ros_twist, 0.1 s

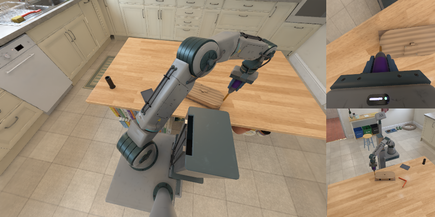R -399 -430 186, -1 0 -100, 93 -37 -1, 34. Base. Head -80 58. Camera -65 82 667, 9 -52 -85, -99 -17 0

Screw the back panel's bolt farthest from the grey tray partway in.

twist: {linear: {x: 0.000, y: 0.000, z: 0.000}, angular: {x: 0.00, y: 0.00, z: 0.00}}
gripper: {position: 0.024}
cmd_vel: {linear: {x: 0.000, y: 0.000}, angular: {z: 0.00}}
head: {pan: 0.00, tilt: 0.00}
